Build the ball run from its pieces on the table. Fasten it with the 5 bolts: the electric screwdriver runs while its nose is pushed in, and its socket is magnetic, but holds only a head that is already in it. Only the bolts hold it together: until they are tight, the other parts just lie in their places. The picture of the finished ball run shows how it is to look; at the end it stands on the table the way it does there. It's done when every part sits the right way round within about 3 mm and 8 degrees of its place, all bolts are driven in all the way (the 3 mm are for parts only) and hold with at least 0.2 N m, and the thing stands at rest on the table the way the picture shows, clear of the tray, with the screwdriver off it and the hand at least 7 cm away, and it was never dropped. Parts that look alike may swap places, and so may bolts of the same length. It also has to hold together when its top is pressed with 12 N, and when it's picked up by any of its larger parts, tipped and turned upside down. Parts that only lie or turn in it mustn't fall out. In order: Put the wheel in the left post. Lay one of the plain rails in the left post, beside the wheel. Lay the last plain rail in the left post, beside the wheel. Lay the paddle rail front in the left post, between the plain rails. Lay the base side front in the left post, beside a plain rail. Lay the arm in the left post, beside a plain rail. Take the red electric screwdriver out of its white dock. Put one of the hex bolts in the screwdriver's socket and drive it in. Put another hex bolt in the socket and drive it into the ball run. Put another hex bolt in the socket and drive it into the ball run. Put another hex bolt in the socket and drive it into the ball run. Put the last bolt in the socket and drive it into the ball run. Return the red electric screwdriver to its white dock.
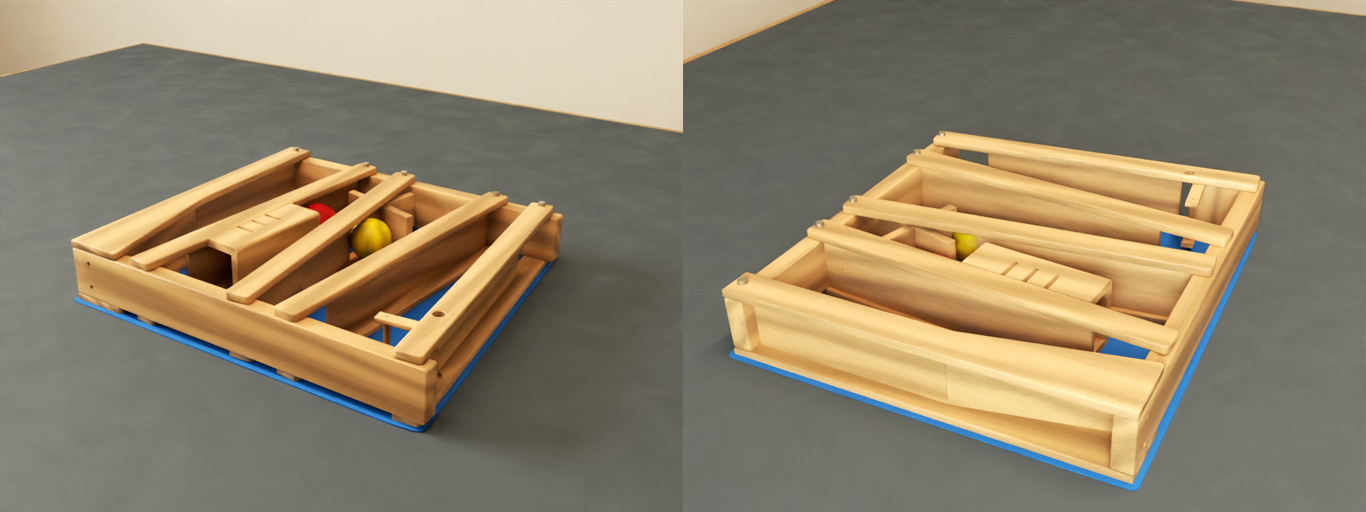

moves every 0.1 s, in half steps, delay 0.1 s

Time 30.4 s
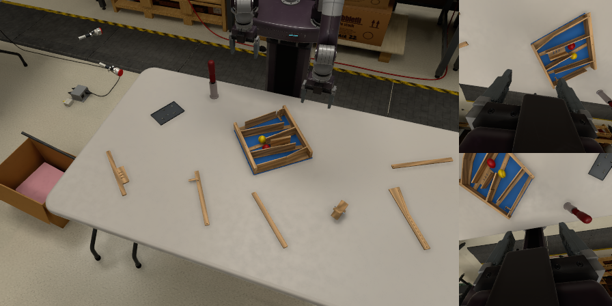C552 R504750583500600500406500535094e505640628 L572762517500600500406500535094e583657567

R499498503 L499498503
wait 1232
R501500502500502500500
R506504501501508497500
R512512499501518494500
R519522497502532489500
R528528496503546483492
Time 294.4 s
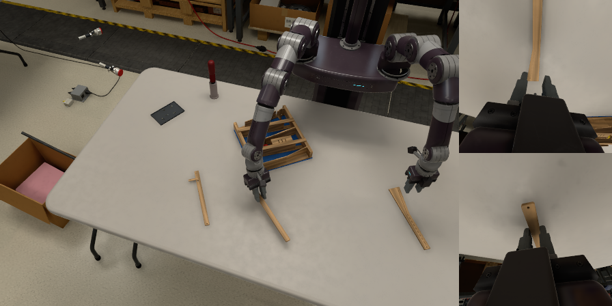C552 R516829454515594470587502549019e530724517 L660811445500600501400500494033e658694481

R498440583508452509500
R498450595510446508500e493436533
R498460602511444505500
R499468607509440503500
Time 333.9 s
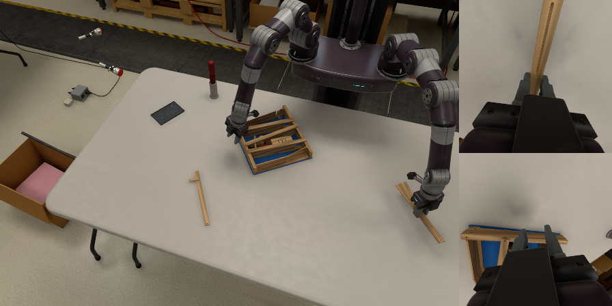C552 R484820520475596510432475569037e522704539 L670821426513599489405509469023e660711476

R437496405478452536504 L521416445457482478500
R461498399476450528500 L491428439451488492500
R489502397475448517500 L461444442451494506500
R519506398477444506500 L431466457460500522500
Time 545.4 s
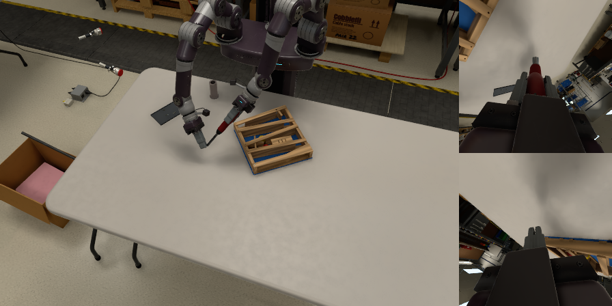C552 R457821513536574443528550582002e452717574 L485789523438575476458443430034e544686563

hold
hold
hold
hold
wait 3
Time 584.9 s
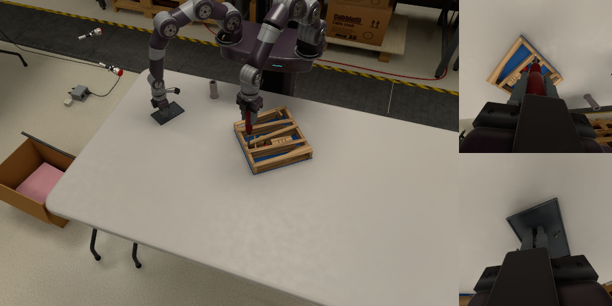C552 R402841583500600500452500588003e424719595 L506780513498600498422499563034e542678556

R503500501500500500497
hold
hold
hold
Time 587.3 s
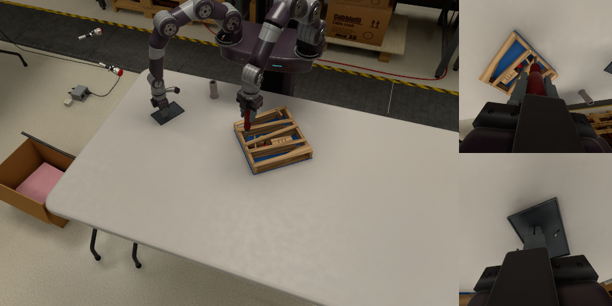C552 R402838583500600500452500588002e425716595 L505779520489599507422487561034e544676558

R532460483497510492500 L482498584527490544500
R549462469497516488500 L477500578524482551500
R567470456493520483500 L478504553517472554500
R579480445491524479500 L487512523508466552500
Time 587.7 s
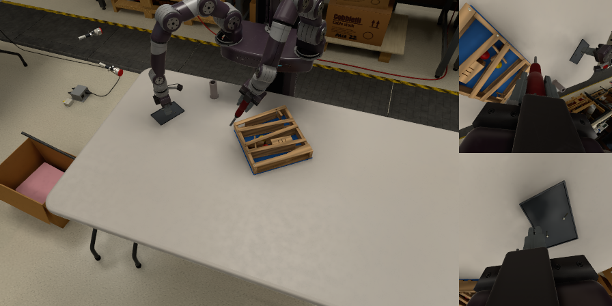C552 R412831576508600497462506592002e429709593 L499780536453586518427450546034e550675560

R585486436489526476500 L501526494498458547500
R586490431486526476500 L515536476491456537500
R584492427483524475500 L526540466488460525500
R583494426482522473500 L527534468488468515500
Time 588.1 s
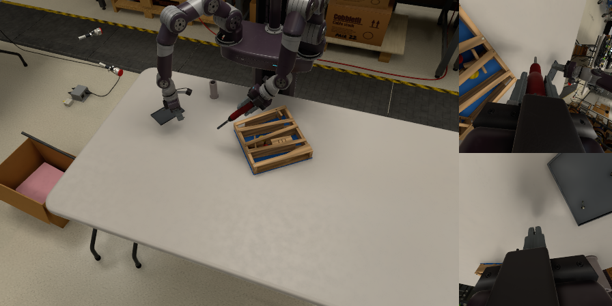C552 R430829562523596486482518597002e436709586 L501788532428569495432432527034e555684558

R579494423479522473500 L522524478491478508500
R578492422478522474500 L516512487495486503500
R578492419478520474500 L509504496
R575494418477518472500 L504500499
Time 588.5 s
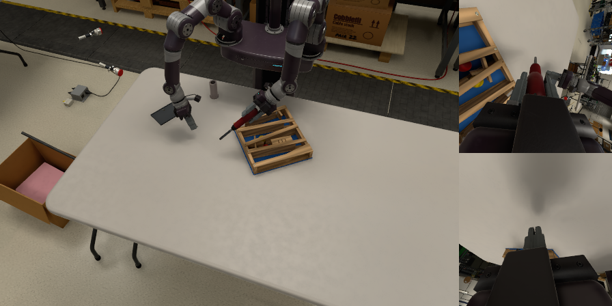C552 R445828547535589471500531595002e440711583 L504792528427566484432430523034e556688557

R573494415475518473500 L503500501
R564492419474518476500
R556494429477516477500
R544496444481514482500
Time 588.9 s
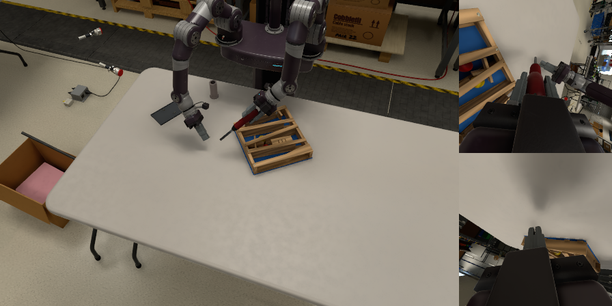C552 R459827529546575453519544588002e447718578 L504792528427567484432431522034e556688557

R530498463485510488500
R517498479490506492500
R509498492
R503498498
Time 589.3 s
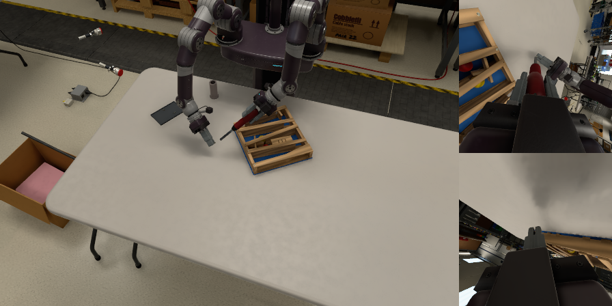C552 R465827521549566443528550582002e450724575 L504792528427567484432431523034e556688557

hold
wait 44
R513492501
R530480502
R533478502
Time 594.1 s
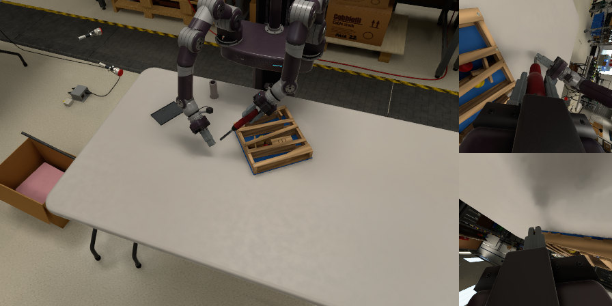C552 R467826521549566443528550582002e452722575 L504792528427567484432431523034e556688557

R521484503
R509490503
hold
R501496502
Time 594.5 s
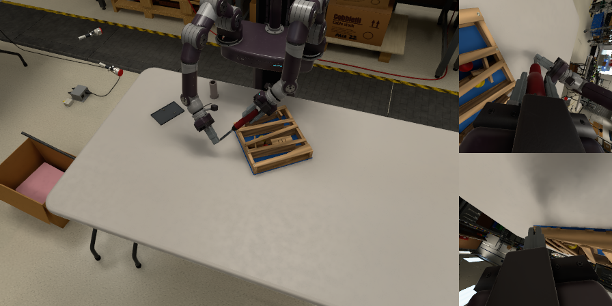C552 R471823522549567443528550582002e454720575 L504792528427566484432430523034e556688557

hold
hold
hold
hold
hold
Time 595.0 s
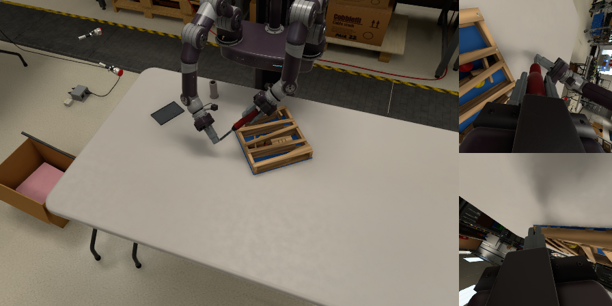C552 R471823522549566443528550582002e454720575 L504792528427567484432431523034e556688557

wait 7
R503496501
R506494501
R508492504
R509490503
R512490504
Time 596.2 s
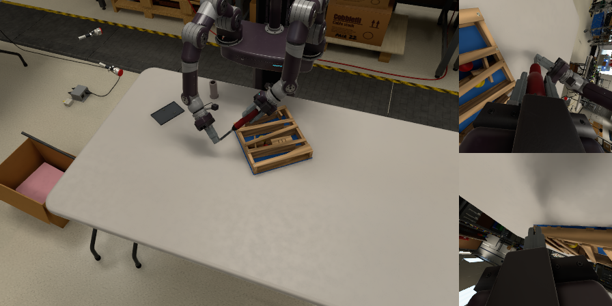C552 R471822522548567443528550582002e455718575 L504792528427566484432430522034e556688557

R509492503
R508492504
R505496504
R501500502
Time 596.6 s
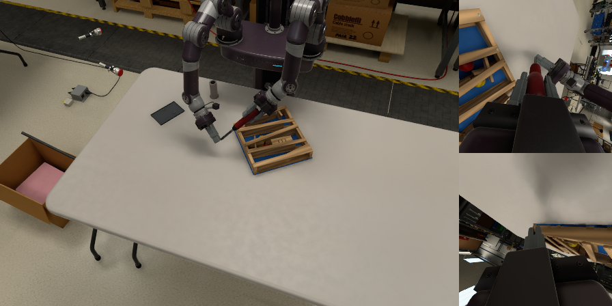C552 R472822522548567443528550582002e455718575 L504792528427567484432431522034e556688557

R500500500
hold
hold
hold
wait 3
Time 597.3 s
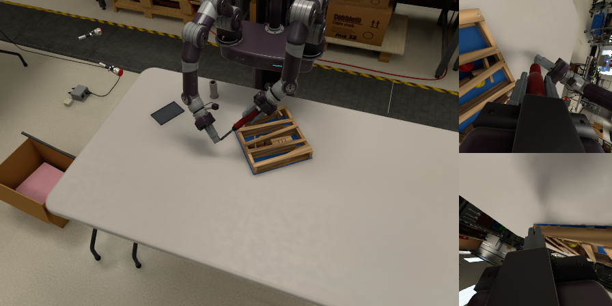C552 R472822522548567443528550582002e455718575 L504792528427567484432431522034e556688557

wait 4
R504500502499498498515
R504500502499498498510
R502498503500500500500
hold
hold
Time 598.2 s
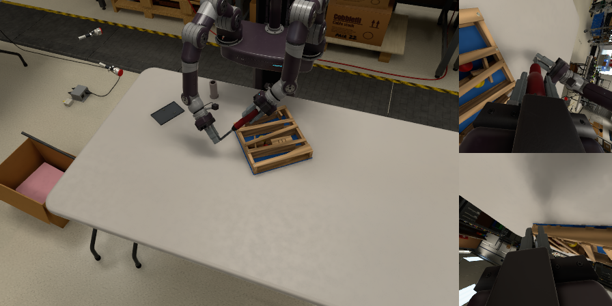C552 R472822522549566443528550582012e455719575 L504792528427567484432430523034e556688557

R501498502
hold
hold
hold
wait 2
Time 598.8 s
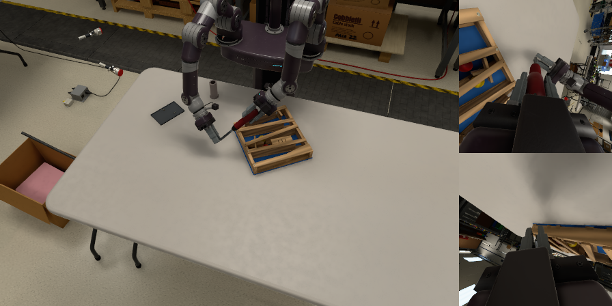C552 R472822522549566443528550582012e455719575 L504792528427567484432431523034e556688557

hold
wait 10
R499496503 L504494502
R497492507 L507492503
R491488511500502500500 L507484510501504502500
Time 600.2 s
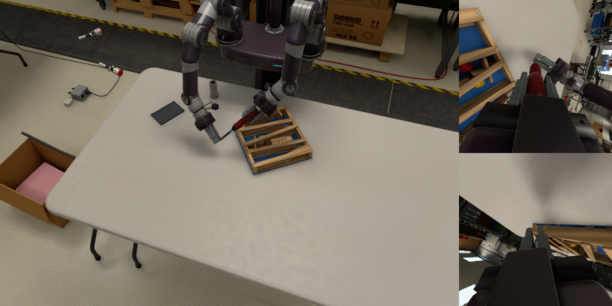C552 R472822522549566443528550582012e455719575 L504792528427567484432431522034e556688557

R480486513500504500500 L502476518503508501500
R467486519500508500500 L494466531506516498500
R452486522500510500500 L485460546511526498500
R450490522500512500500 L477458556513534491500
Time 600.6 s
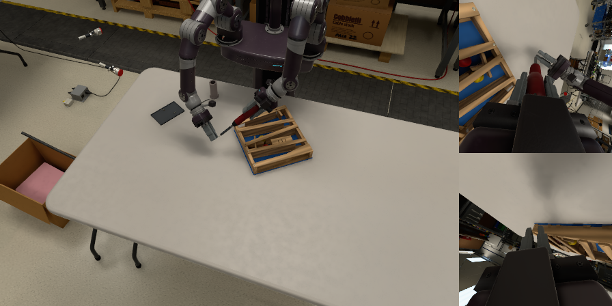C552 R466819525546566441531550581012e450715579 L504786533427568494433430526034e557682559

R450494519500514500500 L472458562514542486500
R460496515500512500500 L479466555512546475500
R472498509500508500500 L493476540508546466500
R484498506 L505488511498542458500
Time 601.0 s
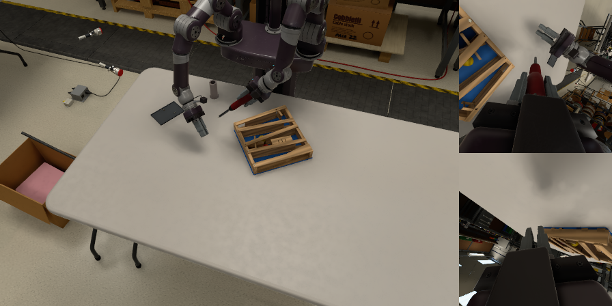C552 R456818529542566438538550578012e447715583 L499780544438576519433436538034e553675562

L513498479486534454500
L513506448474524455500
R503498501 L511508426468516459500
L506508419466510467500
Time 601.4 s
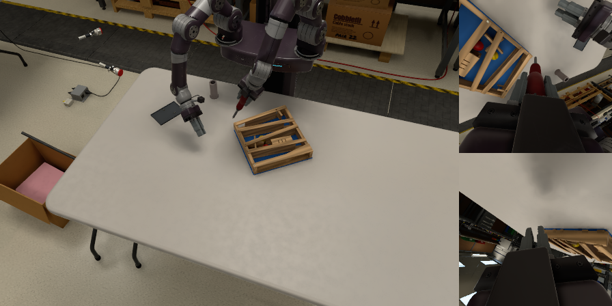C552 R454818529541566437539549577012e446715584 L502780538478595522428470562034e544674561

L502506424467506476500
L498502443473504484500
L497500463482502491500
L499500481489500495500
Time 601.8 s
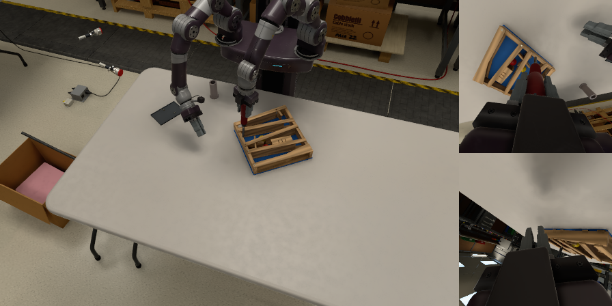C552 R454818529541566437539549578012e446715584 L502781524495600503428494569034e540677560

L502498492
hold
L502496499
hold
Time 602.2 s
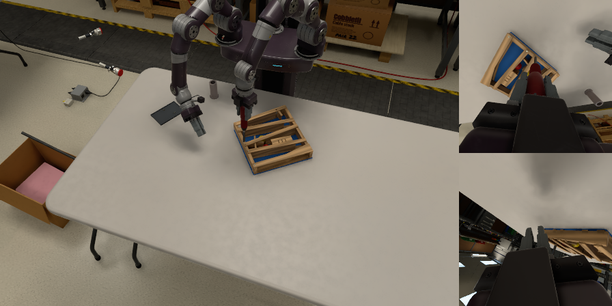C552 R454818529541566437539549577012e446715584 L501782522497600498428499569034e539678560

hold
hold
hold
hold
hold
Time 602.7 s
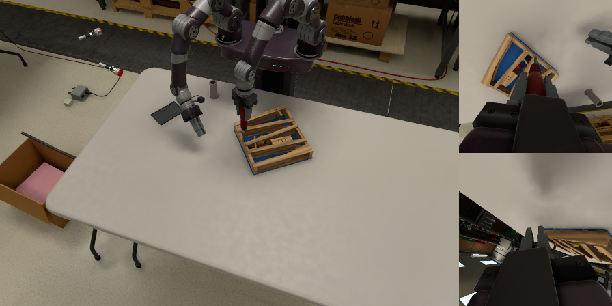C552 R454818529541566437539549577012e446715584 L501782521497600498428499569034e539678560

hold
hold
hold
hold
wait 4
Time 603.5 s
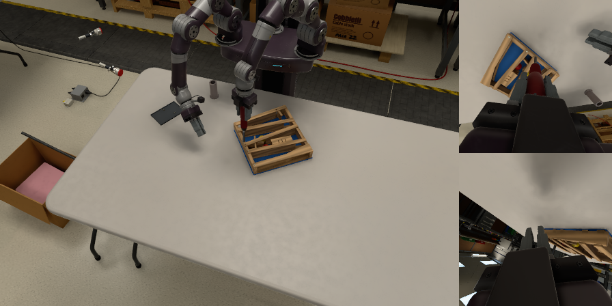C552 R454818529541566437539549578012e446715584 L501782521497600498428499569034e539678560

hold
hold
hold
hold
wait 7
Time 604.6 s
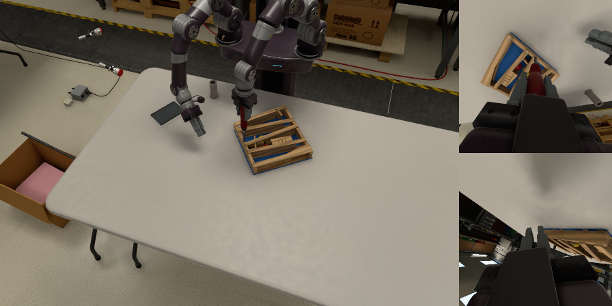C552 R454818529541566437539549578012e446715584 L501782521497600498428499569034e539678560

hold
hold
hold
hold
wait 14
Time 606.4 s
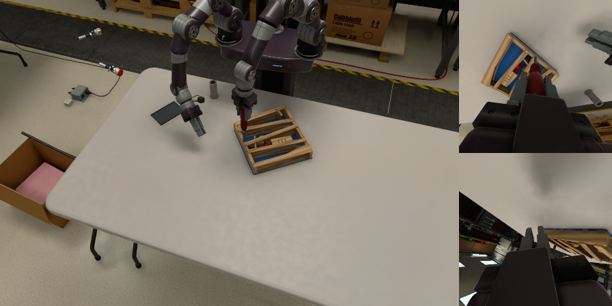C552 R454818529541566437539549578012e446715584 L501782521497600498428499569034e539678560

hold
hold
hold
hold
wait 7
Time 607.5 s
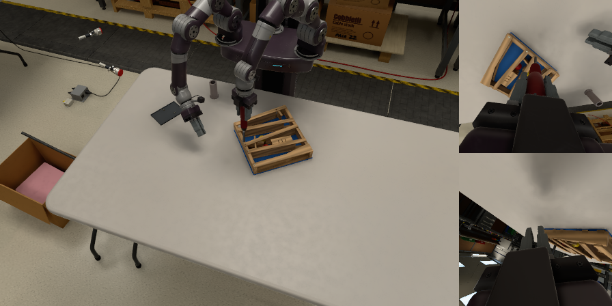C552 R454818529541566437539549578012e446715584 L501782521497600498428499569034e539678560

hold
hold
hold
hold
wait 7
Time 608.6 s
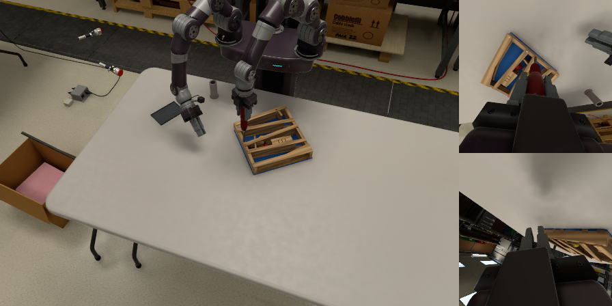C552 R454818529541566437539549578012e446715584 L501782521497600498428499569034e539678560

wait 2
L505500504
L510506508
L512508507
L509506506
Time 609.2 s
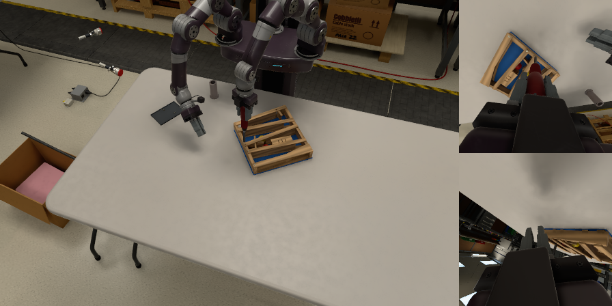C552 R454818529541566437539549578012e446715584 L502783522497600498428499569034e539678560

L506504506502500499500
hold
hold
hold
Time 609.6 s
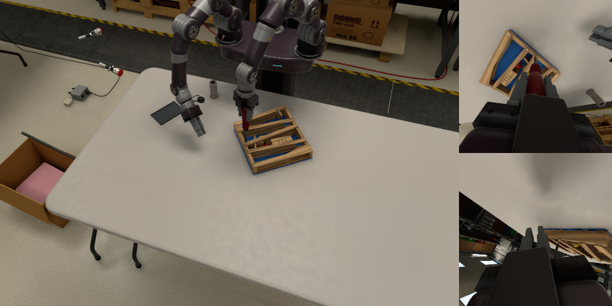C552 R454818529541566437539549578012e446715584 L503784523498600499428499569034e539678560

hold
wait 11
L503498501
L500498500
L500500500
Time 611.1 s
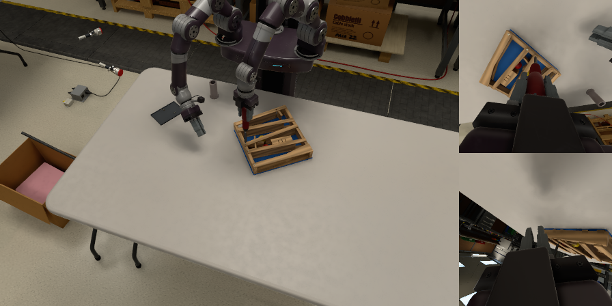C552 R454818529541566437539549577012e446715584 L503785523498600499428499569034e538678559

L500502500
L503502501
L503502501
L503502501
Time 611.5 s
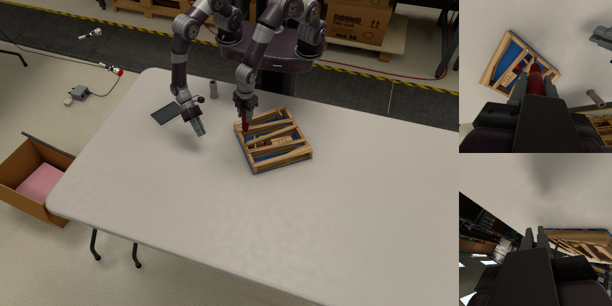C552 R454818529541566437539549578012e446715584 L502785522498600499428499569034e538679559

L501500502
hold
hold
hold
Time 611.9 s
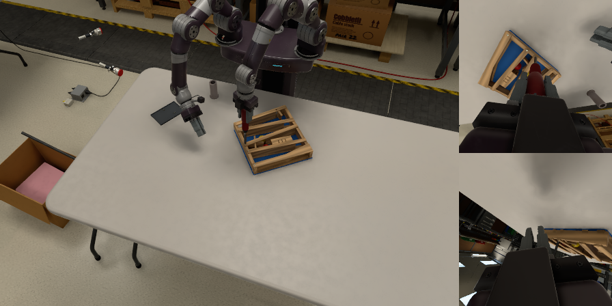C552 R454818529541566437539549577012e446715584 L502786522498600499428499569034e538680559

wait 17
L504500502
L504504502
hold
L503500501
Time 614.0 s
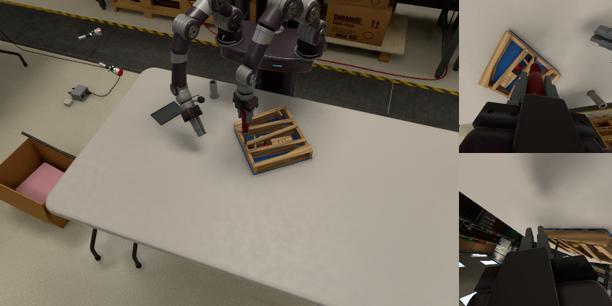C552 R454818529541566437539550577012e446715584 L503787522498600499428499569034e538680559

hold
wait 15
L503502501
L503506501
L503506501
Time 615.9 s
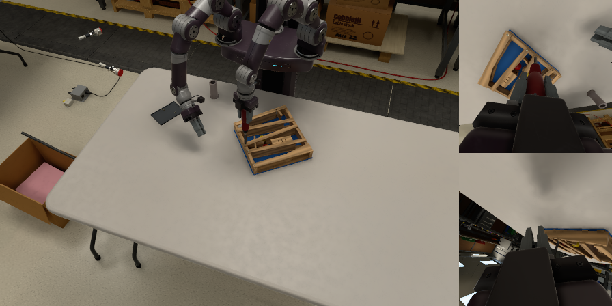C552 R454818529541566437539550577012e446715583 L503787522498600499428499569034e538680558

L503506501
L503508501
hold
L503508501
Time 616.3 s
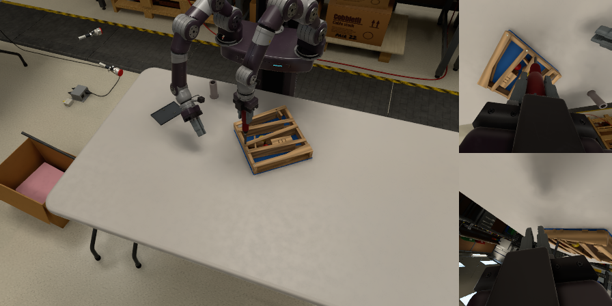C552 R454818529541566437539550577012e446715583 L503788522498600499428499569034e537680558

hold
L504508502
hold
L503510501
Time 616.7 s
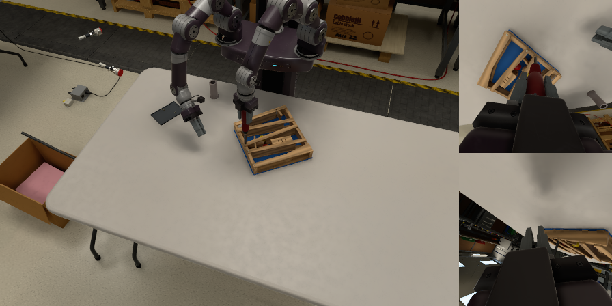C552 R454818529541566437539550577012e446715583 L503788522498600499428499569034e537681558

hold
hold
hold
L504510502
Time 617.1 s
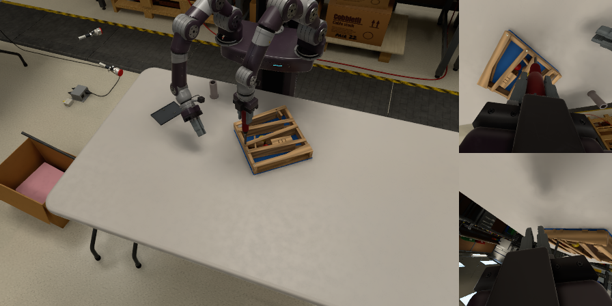C552 R454818529541566437539550577012e446715583 L503788522498600499428499569034e537681558

hold
hold
hold
hold
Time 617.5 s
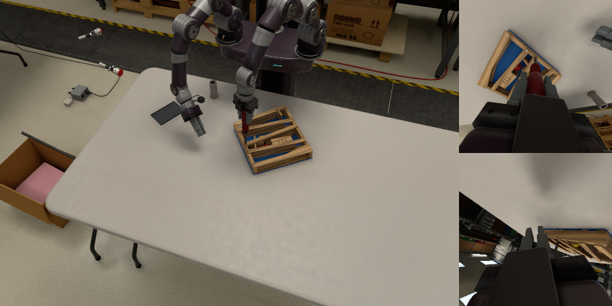C552 R454818529541566437539550577012e446715583 L503788522498600499428499569034e537681558

hold
L504510502
hold
hold
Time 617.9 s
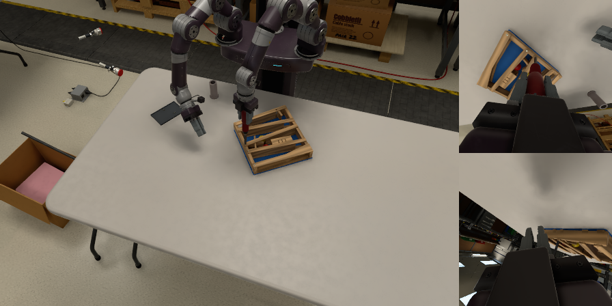C552 R454818529541566437539550577012e446715583 L503788522498600499428499569034e537681558

L503510501
hold
hold
L504510502
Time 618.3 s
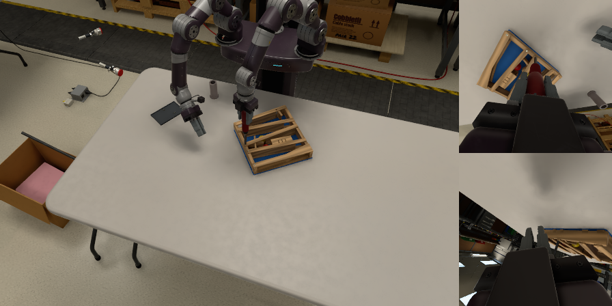C552 R454818529541566437539550577012e446715583 L502789522498600499428499569034e537681558

hold
hold
hold
L504510502
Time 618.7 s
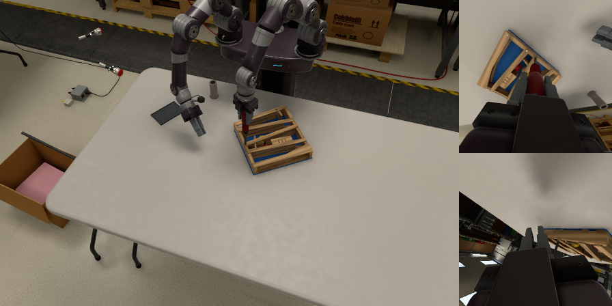C552 R454818529541566437539550577012e446715583 L503789522498600499428499569034e537681558

hold
L504510502
hold
hold
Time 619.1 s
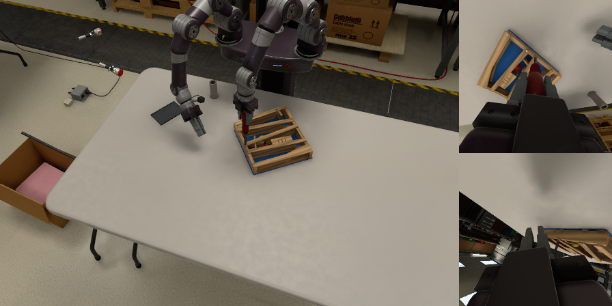C552 R454818529541566437539550577012e446715583 L503789522498600499428499569034e537681558

L503510501
hold
L504510502
hold
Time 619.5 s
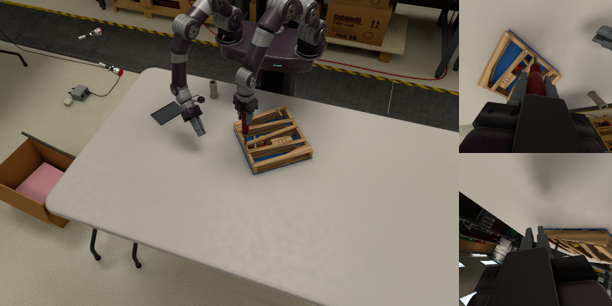C552 R454818529541566437539550577012e446715583 L502789522498600499428499569034e537681557

hold
hold
hold
hold
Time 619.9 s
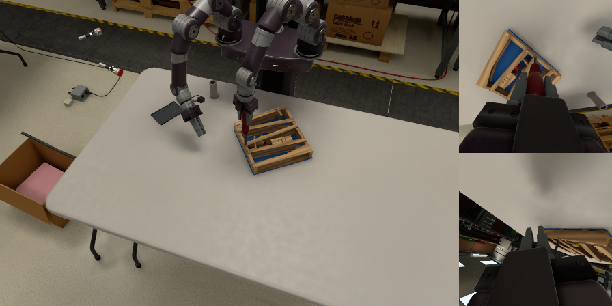C552 R454818529541566437539550577012e446715583 L503789522498600499427499569034e537681557

hold
hold
Le502514503
hold
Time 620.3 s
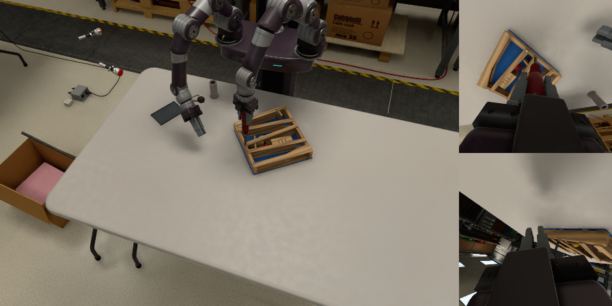C552 R454818529541566437539550577012e446715584 L502789522498600499428499569034e537682558

L504510502
hold
hold
hold
